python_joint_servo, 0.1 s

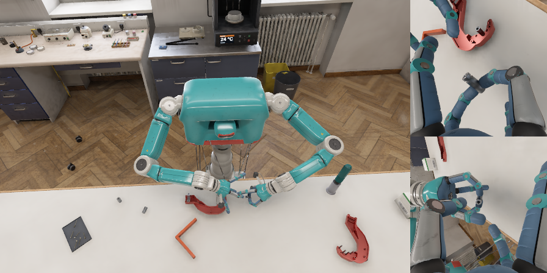R joints 56 32 -54 104 -98 52 22, 418 48 911, 0 80 -61, -71 -43 -56, 50, tips 0 -32 123, 95 0 110, 0 31 123, -96 0 109. L joints 52 55 -60 109 -83 49 -130, 418 102 856, 0 -71 -71, -100 -1 0, 6, tips 0 10 109, 75 0 122, 0 -9 109, -75 0 122. Torso joints 411. Base. Camera 962 -74 1930, -67 -2 -74, 1 100 -4
right.servo_j([0.974, 0.565, -0.944, 1.811, -1.703, 0.910, 0.384])
right.gripper.move(0.050)
right.move_thumb(0.000, -0.032, 0.123)
right.move_index(0.095, 0.000, 0.110)
right.move_middle(0.000, 0.031, 0.123)
right.move_ring(-0.096, 0.000, 0.109)
left.servo_j([0.900, 0.966, -1.045, 1.907, -1.450, 0.855, -2.263])
left.gripper.move(0.006)
left.move_thumb(0.000, 0.010, 0.109)
left.move_index(0.075, 0.000, 0.122)
left.move_middle(0.000, -0.009, 0.109)
left.move_ring(-0.075, 0.000, 0.122)
torso.move(0.411)
base.move(0.000, 0.000, 0.000)

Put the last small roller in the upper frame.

right.servo_j([0.973, 0.538, -0.961, 1.791, -1.729, 0.897, 0.391])
right.move_thumb(0.000, -0.031, 0.123)
right.move_index(0.096, 0.000, 0.108)
right.move_middle(0.000, 0.032, 0.123)
right.move_ring(-0.096, 0.000, 0.108)
left.servo_j([0.895, 0.967, -1.042, 1.907, -1.449, 0.850, -2.270])
left.gripper.move(0.000)
left.move_thumb(0.000, -0.002, 0.100)
left.move_index(0.076, 0.000, 0.121)
left.move_middle(0.000, 0.008, 0.094)
